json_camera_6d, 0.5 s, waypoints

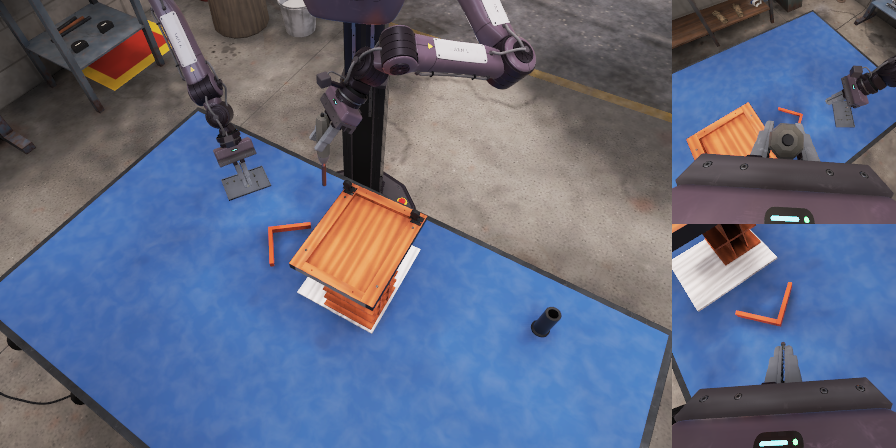R -265 -125 1358, 29 87 40, -90 39 -20, 2. L -42 -195 1071, -55 66 51, -34 -74 59, 29. Base. Camera 1186, -4 -56 -83
{"right": {"position": [-0.265, -0.125, 1.358], "rotation": [0.327, 0.299, -0.897, -0.900, 0.388, -0.199], "gripper": 0.002}, "left": {"position": [-0.042, -0.195, 1.071], "rotation": [-0.761, -0.153, -0.630, -0.337, -0.738, 0.585], "gripper": 0.029}, "base": [0.000, 0.000, 0.000]}

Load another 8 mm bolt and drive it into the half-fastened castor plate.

{"right": {"position": [-0.178, -0.081, 1.286], "rotation": [0.126, -0.238, -0.963, -0.891, 0.399, -0.216], "gripper": 0.004}, "left": {"position": [-0.137, -0.163, 1.070], "rotation": [-0.784, -0.141, -0.604, -0.295, -0.772, 0.563], "gripper": 0.000}, "base": [0.000, 0.000, 0.000]}
